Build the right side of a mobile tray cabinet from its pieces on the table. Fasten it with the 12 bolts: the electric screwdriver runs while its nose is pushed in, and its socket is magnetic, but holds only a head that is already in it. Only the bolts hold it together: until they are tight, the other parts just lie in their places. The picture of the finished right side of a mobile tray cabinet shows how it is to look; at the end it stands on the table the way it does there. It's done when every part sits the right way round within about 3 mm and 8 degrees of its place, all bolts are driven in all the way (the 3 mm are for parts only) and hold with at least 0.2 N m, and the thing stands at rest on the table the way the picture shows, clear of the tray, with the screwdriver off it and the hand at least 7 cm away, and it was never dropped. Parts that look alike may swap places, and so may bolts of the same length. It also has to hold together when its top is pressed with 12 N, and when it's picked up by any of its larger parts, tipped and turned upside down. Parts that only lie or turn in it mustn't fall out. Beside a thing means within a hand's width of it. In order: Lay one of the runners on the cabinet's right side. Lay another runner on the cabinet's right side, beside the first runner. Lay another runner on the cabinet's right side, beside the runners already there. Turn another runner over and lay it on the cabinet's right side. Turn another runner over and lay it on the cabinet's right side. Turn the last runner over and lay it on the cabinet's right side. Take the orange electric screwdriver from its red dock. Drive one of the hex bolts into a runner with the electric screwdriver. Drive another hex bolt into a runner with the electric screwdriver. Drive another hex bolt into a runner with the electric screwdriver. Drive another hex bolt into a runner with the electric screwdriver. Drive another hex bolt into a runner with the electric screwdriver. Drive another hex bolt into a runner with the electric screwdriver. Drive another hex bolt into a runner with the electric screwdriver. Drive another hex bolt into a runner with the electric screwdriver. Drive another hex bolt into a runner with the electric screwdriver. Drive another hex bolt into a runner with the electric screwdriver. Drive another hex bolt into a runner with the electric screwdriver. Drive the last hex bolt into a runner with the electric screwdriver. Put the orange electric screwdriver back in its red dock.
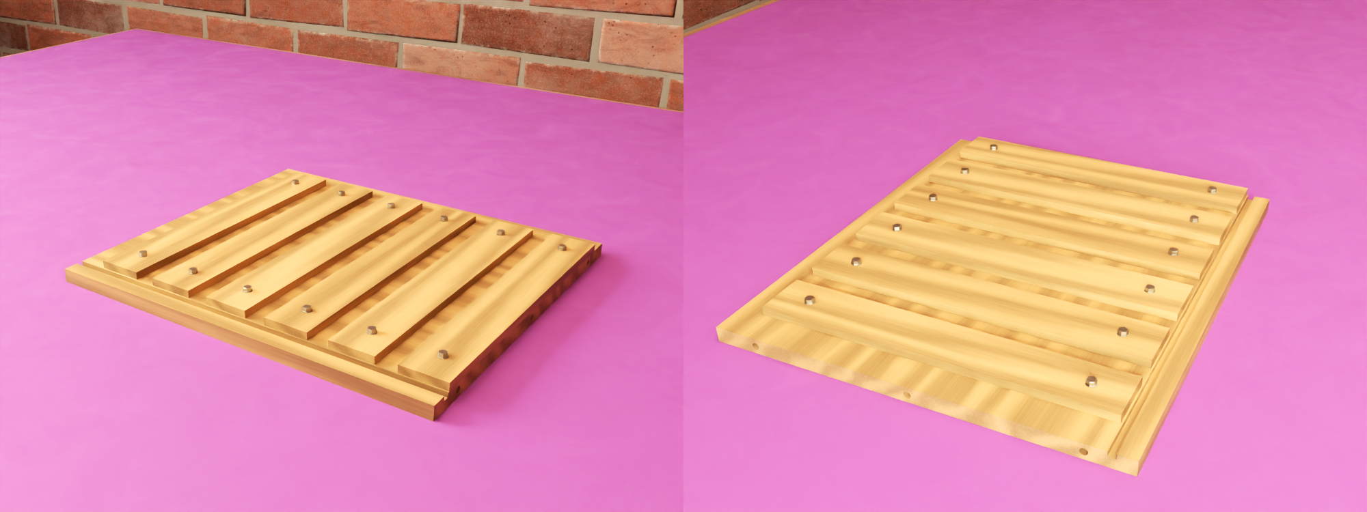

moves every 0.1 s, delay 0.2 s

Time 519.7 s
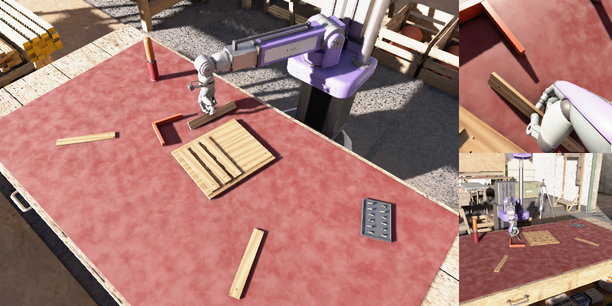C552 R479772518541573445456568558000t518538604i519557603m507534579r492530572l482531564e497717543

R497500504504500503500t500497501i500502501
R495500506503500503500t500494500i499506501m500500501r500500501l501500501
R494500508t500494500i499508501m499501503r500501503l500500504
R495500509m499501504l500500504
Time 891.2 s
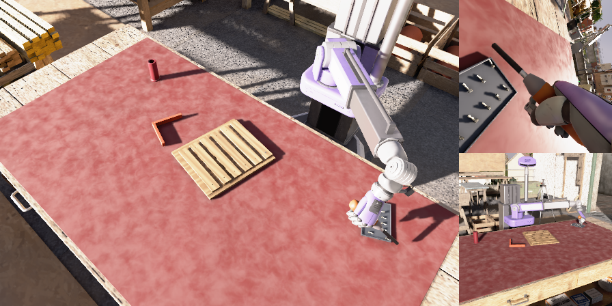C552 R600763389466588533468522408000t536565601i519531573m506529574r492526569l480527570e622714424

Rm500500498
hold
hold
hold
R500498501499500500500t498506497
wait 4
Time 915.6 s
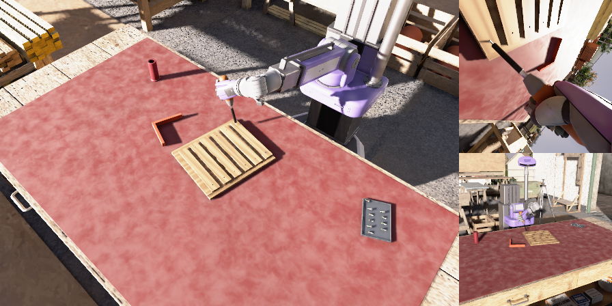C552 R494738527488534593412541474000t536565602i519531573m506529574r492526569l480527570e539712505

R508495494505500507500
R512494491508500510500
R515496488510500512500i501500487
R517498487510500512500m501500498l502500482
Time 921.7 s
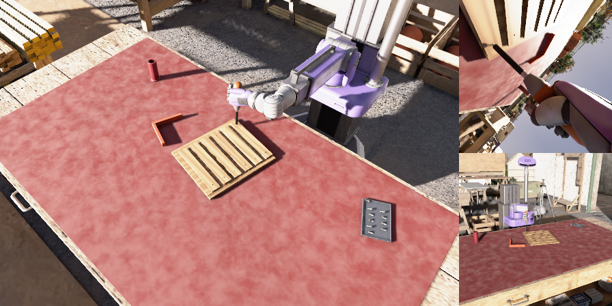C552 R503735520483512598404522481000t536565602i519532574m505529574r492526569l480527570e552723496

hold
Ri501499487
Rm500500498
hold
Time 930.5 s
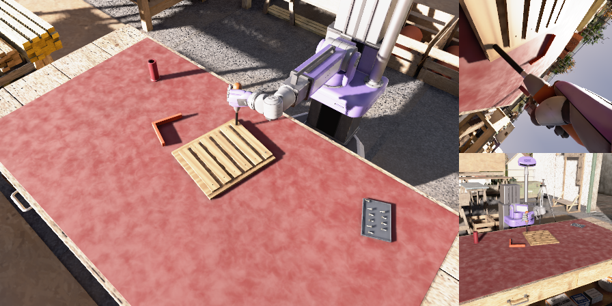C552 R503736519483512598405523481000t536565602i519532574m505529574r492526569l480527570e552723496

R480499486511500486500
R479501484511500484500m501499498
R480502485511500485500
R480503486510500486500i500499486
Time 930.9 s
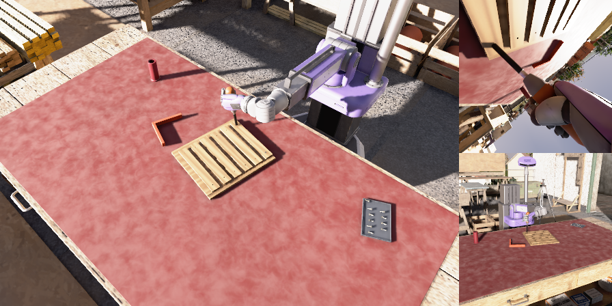C552 R497735515484502599410540485000t536565602i519532574m505529574r492526569l480527570e545722490

R484502490508500489500t498506497r499502482
R489500494505500492500m500500498
R494495497503500495500
R497491498
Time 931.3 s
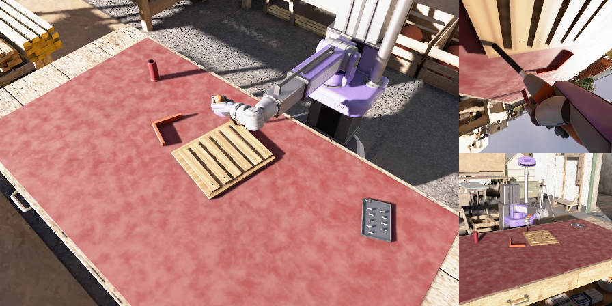C552 R489736509483491598420559492000t537565602i519532574m506528574r491526569l480527570e534723481

R500490497500499498500
R503491495499497498500i501499486r500503482
R506492489499493496500
R509494482500488494500
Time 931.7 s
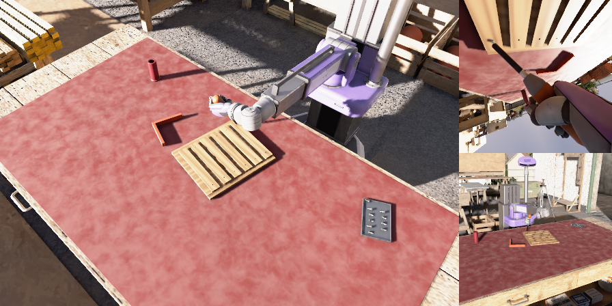C552 R489733508481490598422562492000t537565602i519532574m506529574r491526569l480527570e533721480

R513497475500485492500
R517500471500483491500
R519501470500482491500t497506496m500501498
R520501471501482491500
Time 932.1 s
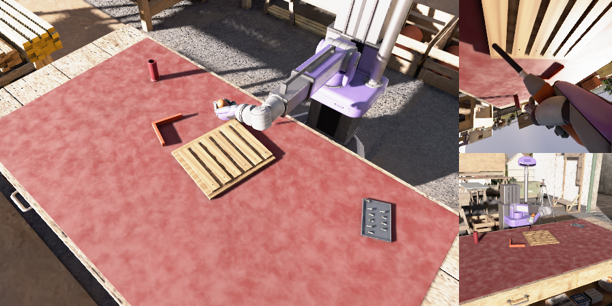C552 R493732498463491592431569479000t537565602i519532574m506529574r492526569l480527570e543718477

R522502470501482491500
R524503469501482491500
R526504467501482491500m500500498
R526504466501482492500r500503482
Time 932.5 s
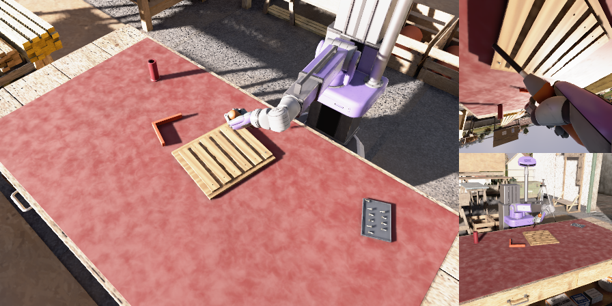C552 R500733487443494582445576467000t536565602i519532574m506529574r492526569l480527570e552717475

R526504464502482492500
R525504466502483492500
R517502477501489494500
R507500492
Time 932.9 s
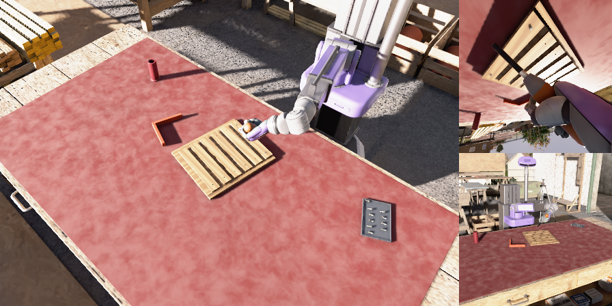C552 R510735472424498566462583458000t536565602i519532574m506529574r492526569l480527570e565715472

R501499500499499499500
Rm500499498
hold
hold
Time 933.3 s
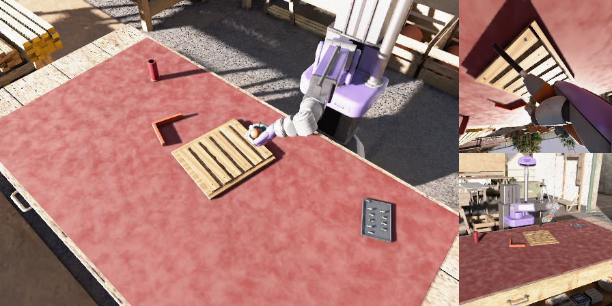C552 R513736468420500560468584457000t536565602i519532574m505529574r492526569l480527570e569715470

R500498501500500499500t498505497
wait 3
Rm500500498
R500498501499500499500
R501495500498500499500
R504491498497499499500
R509487493493500498500
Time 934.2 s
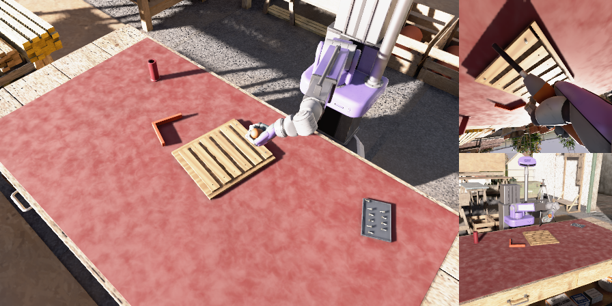C552 R513736468420501560468584457000t536565602i519532574m505529574r492526569l480527570e569715470

R515484489489502497500i502499486
R520484485485505496500
R524486482483506495500
R526490479483506494500t498505497i501499486
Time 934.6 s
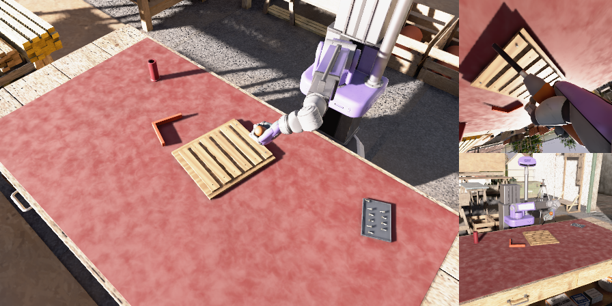C552 R517731464421509561470580448000t536565602i519531574m505529574r492526569l480527570e571709469

R527494478483507494500
R527498477483507493500
R528500478483508493500
R529503478483508492500
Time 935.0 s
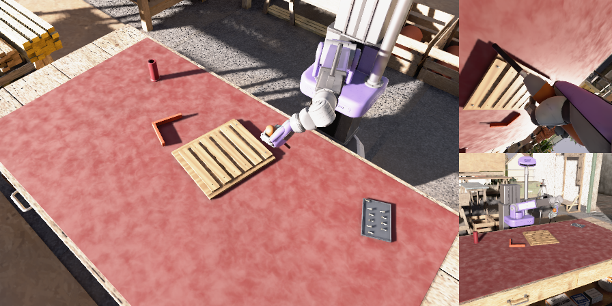C552 R529729454429531563470567432000t537565602i519531574m505529574r492526569l480527570e578700463

R529505478483509492500
R531507477484509491500
R533508476485510491500
R533510476485510490500
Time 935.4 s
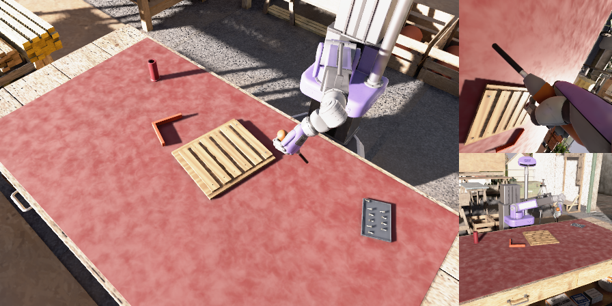C552 R540732446439549562468556423000t537565602i519531574m505529574r492526569l480527570e582697460

R534512475485510490500
R534513473486511489500i500499486
R536514471487511489500
R537515470488511489500m500501499
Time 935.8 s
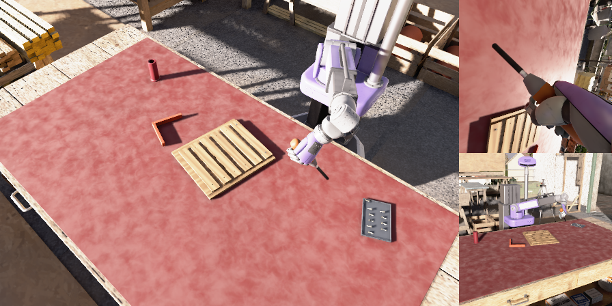C552 R554737436454568558464545418000t537565602i519531574m505529574r492526569l480527570e588696455

R538516471489511489500
R539516471489512489500r501503482
R538517473490512489500t498504498
R538519474491512489500i501499486
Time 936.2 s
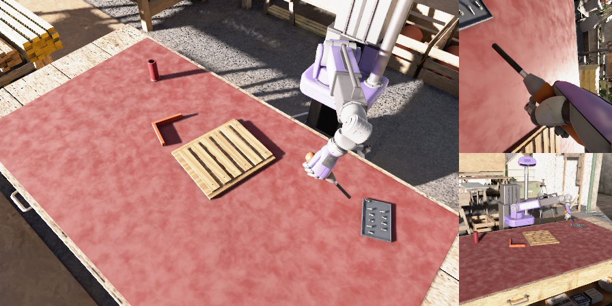C552 R570745424473581552457538418000t536565602i519532574m505529574r492526569l480527570e595698447

R538520474492511489500
R539520473492511490500m500500498r500503482
R537521473493510490500
R533520475495509491500
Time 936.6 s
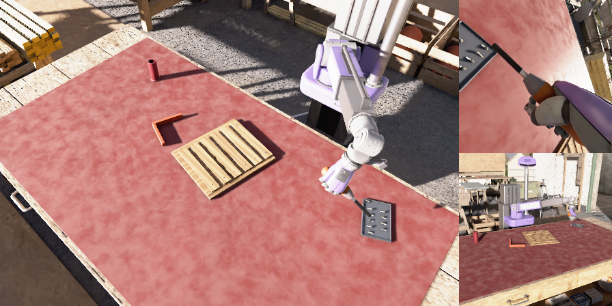C552 R588754411495589545448536422000t536565602i519531574m505529574r492526569l480527570e603704437

R527517479496507493500
R517513487497505496500
R509509494498503497500m500499498
R502504499
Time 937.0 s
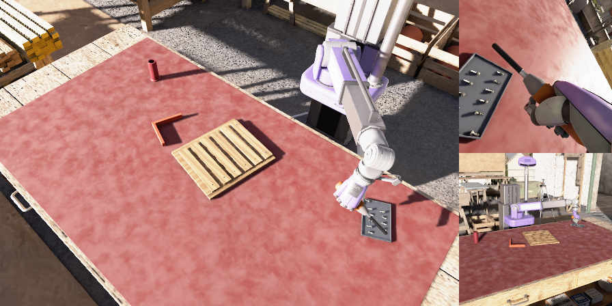C552 R599762403508591541444538426000t536565602i519531574m505529574r492526569l480527570e609709430

Rr499502482
R500498501499500500500
R500498501
hold
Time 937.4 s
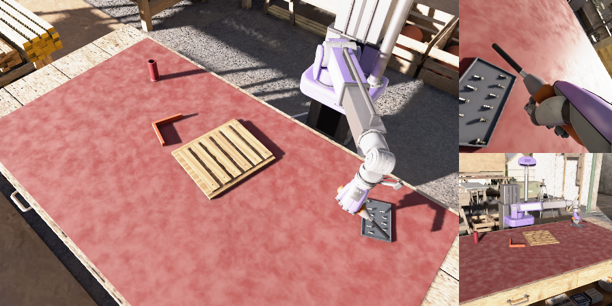C552 R600763402509591540444538427000t536565602i519531574m505529574r491526569l480527570e609711430

hold
Rt498505497m501500498
hold
Rr500503482
Rm500500498
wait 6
Rm499500498
Rt497505497
hold
hold
hold
hold
Rr501503482
Rm501500498
hold
hold
hold
Rr500503482
hold
hold
hold
hold
hold
Rt498505497r499503482
hold
Rm499501498
hold
hold
hold
hold
Rm500500498
Rr500503482
Rm501499498
hold
hold
Rl504500481
hold
R499497501
R498493500499498501500
R496490499500496501500l503500481
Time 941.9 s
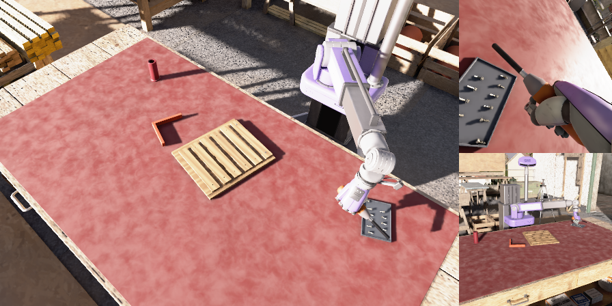C552 R600763402509591540444538427000t536565601i519531574m506529574r492526569l480527570e609711430

R492488498500492501500
R488488497500488501500
R485488496501484502500
R484489494501482503500
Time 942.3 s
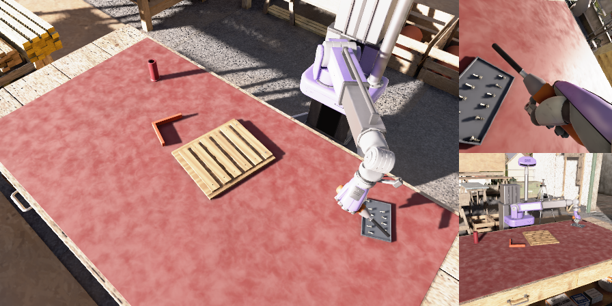C552 R598761401505591541449537423000t536565601i519531574m506529574r492526569l480527570e608709429

R484490491501480503500
R486490490501480503500r501503482
R488490489501480503500t499505497l503500481
R491490489501480503500m499500499
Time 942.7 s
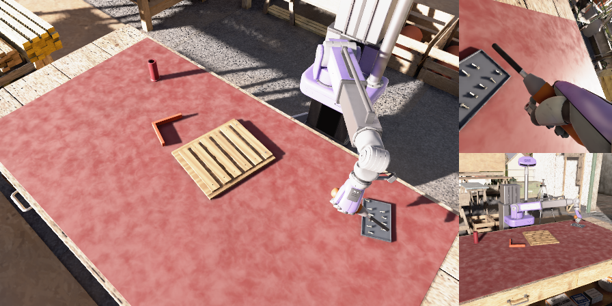C552 R591757398491590542468538413000t536565601i519531574m506529574r492526569l480527570e603706428

R492491489500480503500
R493491488500480504500
R495491487500480504500r500503482
R497491487501480504500
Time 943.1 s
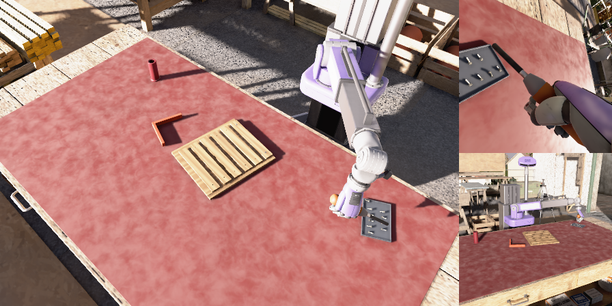C552 R587754393473588539494539408000t537565601i519531574m505529574r492526569l480527570e600703423

R499491487501480504500
R501492487500481504500m501500498
R504492488500480504500t498505497
R506492489500480505500r499502482
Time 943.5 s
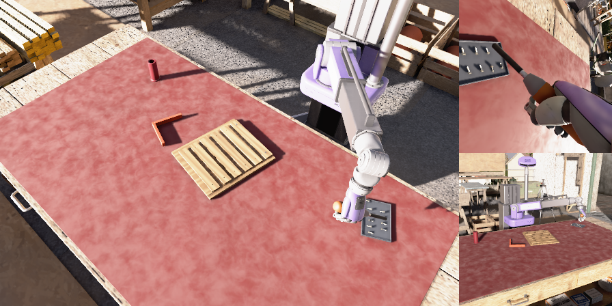C552 R585752387460586532514541410000t537565601i519531574m505529574r492526569l480527570e600701421

R507493489500480505500
R508493489500480505500
R509493490501481505500t497505497
R512492491501481505500
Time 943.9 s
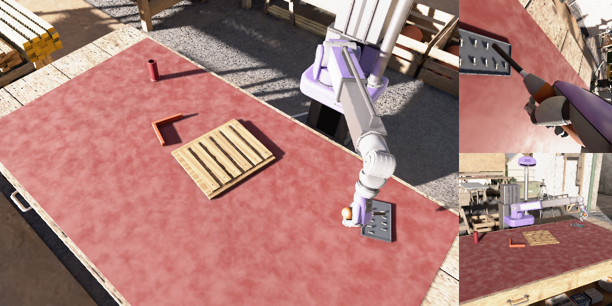C552 R587749382447582520535543417000t537565601i519531574m506529574r491526569l480527570e603700418

R514493492500481505500l502500481
R516493493500481506500
R518493494500481506500r500503482
R519493495500480506500l503500481
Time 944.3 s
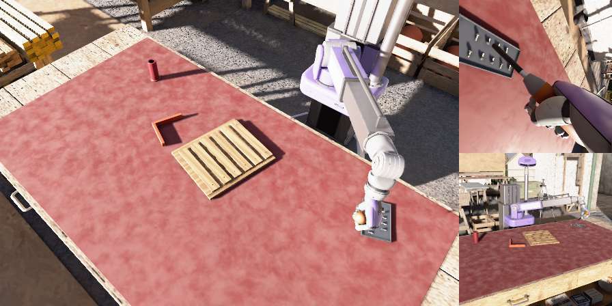C552 R592747377436576504553548431000t536566601i519531574m506529574r491526569l479527570e609699417

R519494497500480506500
R520495498500481506500
R521496499500481506500
R522496500500481506500
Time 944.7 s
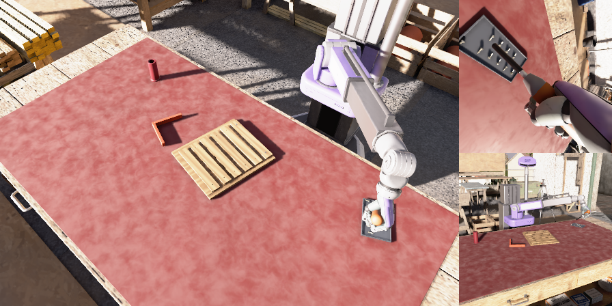C552 R599745375430571488564554445000t536566601i519531574m506529574r492526569l480527570e614699417

R524496502500481507500m499500498
R525497505500481507500
R525498508500481507500
R526499510499481507500l503500481
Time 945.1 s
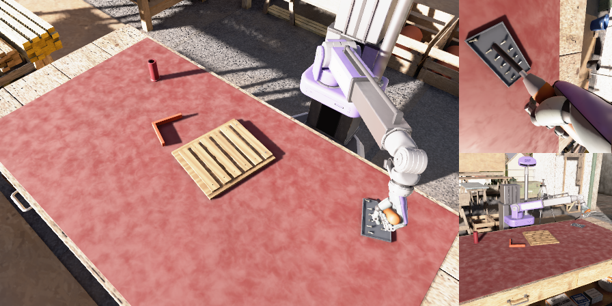C552 R608744374429564470570560463000t536566601i519531574m505529574r492526569l480527570e621699420

R526500511499482508500
R526500512499482508500
R526501512500481508500m501500498
R526501513500481508500i502498486
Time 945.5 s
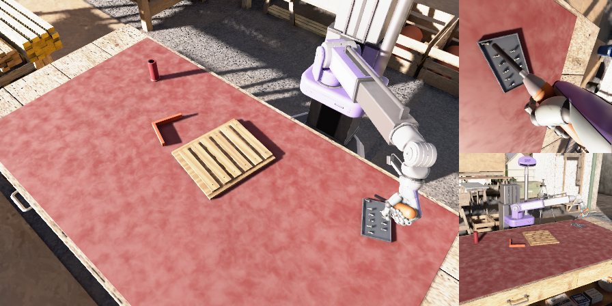C552 R619745377433554449570569482000t536566601i519531574m505529574r492526569l480527570e632702429

R527503515499482508500t498506497
R526503518499482508500r500503482
R526504521499482509500
R525504522499482509500i501499485
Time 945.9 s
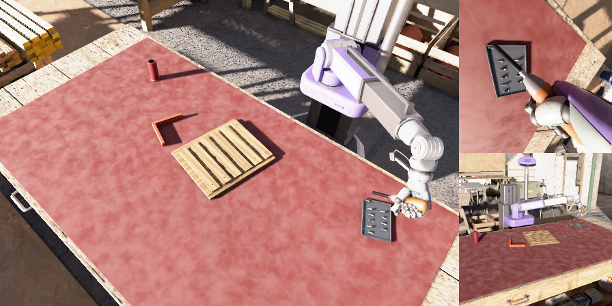C552 R629746381441547434565576496000t536566601i519531574m506529574r492526569l480527570e637704436

R525507524499482509500l504500481
R523510524499483509500
R519512523499485508500
R514512519499488506500
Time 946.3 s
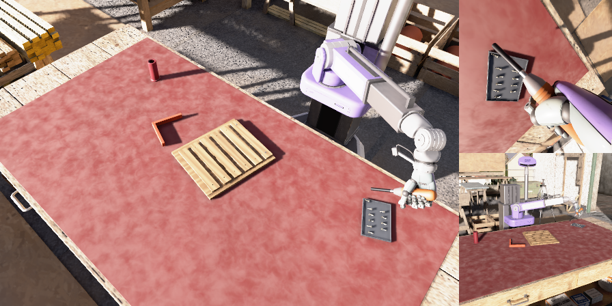C552 R640749390455537418551585510000t537565602i519531573m506529574r492526569l480527570e646710451

R509511513500492504500l503500481
R506508508500495502500i500499486
R502504504501498501500
Rm499500498
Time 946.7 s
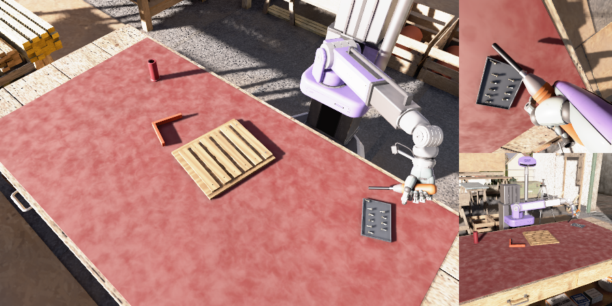C552 R645753395463533413544589515000t537565602i519531574m506529574r492526569l480527570e648714457

R499499501501500500500t498505497
Rl503500481
hold
R500498501
hold
Rm501500499
hold
hold
Ri501499486l502500481
hold
Rm500500498
Rl503500481
Rt497505497
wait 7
Rl503500481
hold
R500499499501500501500
R501501495502499501500
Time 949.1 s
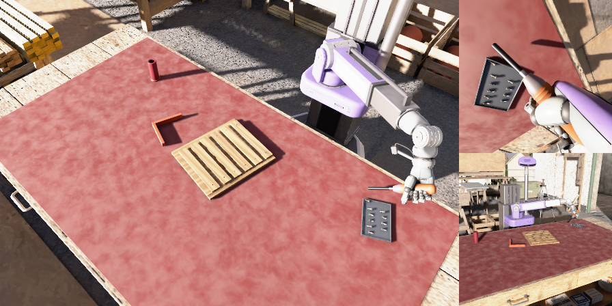C552 R645754396464533413543589516000t536566601i519531574m506529574r492526569l480527570e648716458

R503504488503499503500i501500486
R505507481504498504500
R505509477505498505500
R504508477506498505500m499500498
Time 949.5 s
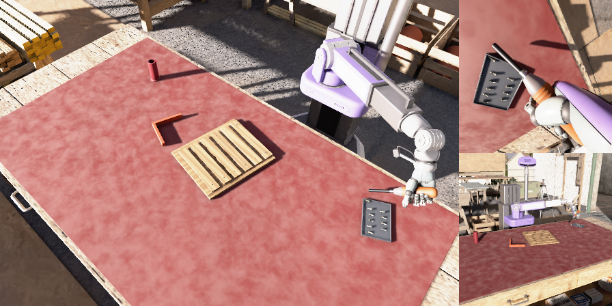C552 R646756391464534413539590519000t536566601i519531573m506529574r492526569l480527570e650717452

R503506482505498504500
R502504489t498505498
R501502496
R499503499501500500500
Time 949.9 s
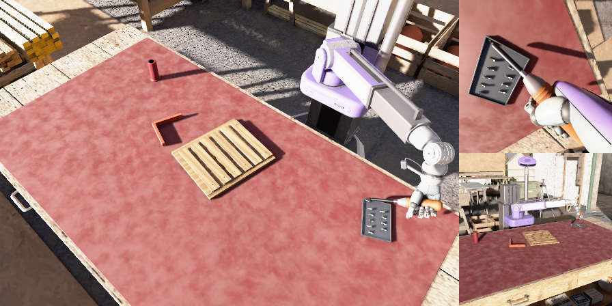C552 R648760383464537414534591525000t536565602i519531573m505529574r492526569l480527570e653718443

R499504501t498505497
R498504502m501499498
R499502502l504500481
R499501502
